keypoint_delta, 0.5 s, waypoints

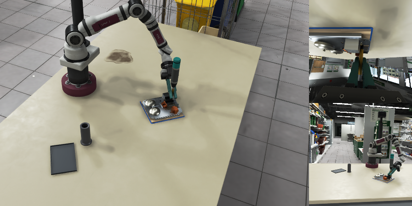R 159 1001 1254, 18 50 -85, 98 0 21, 9. Camera 1820, 4 64 77, 100 -7 0

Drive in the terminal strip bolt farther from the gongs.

R473499489579500523555500532
